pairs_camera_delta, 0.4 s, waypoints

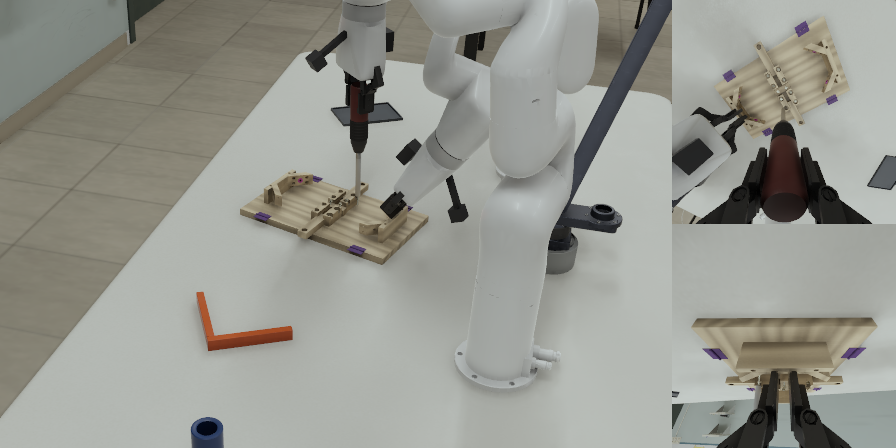R 109 -39 1680, -51 56 66, -52 42 -75, 11. L 43 -231 1671, -3 86 51, -50 -46 74, 34. Camera 896, 4 -86 -51

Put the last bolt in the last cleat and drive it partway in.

R: position x=+2 y=+2 z=+4 rotation rx=-0.1 ry=+0.4 rz=-0.5 grip=+1 | L: position x=+1 y=-15 z=-9 rotation rx=+0.7 ry=-0.2 rz=+0.6 grip=-34
